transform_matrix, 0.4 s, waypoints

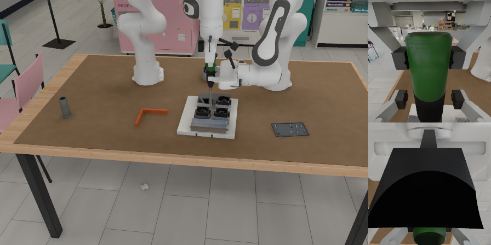R 470 30 329, -1 1 -100, 100 0 -1, 37. L 470 33 268, 0 -100 -1, -100 0 -1, 62. Camera 1746 107 939, -80 -12 -59, -13 99 -3
right matrix: 0.004 1.000 -0.005 0.470 1.000 -0.004 0.005 0.030 0.005 -0.005 -1.000 0.329; gripper: 0.037
left matrix: -0.006 -1.000 -0.004 0.470 -0.006 0.004 -1.000 0.033 1.000 -0.006 -0.006 0.268; gripper: 0.062

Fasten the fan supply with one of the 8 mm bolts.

right matrix: 0.004 1.000 -0.005 0.470 1.000 -0.004 0.006 0.030 0.006 -0.005 -1.000 0.331; gripper: 0.000
left matrix: -0.038 -0.999 -0.005 0.473 -0.042 0.007 -0.999 0.106 0.998 -0.038 -0.042 0.263
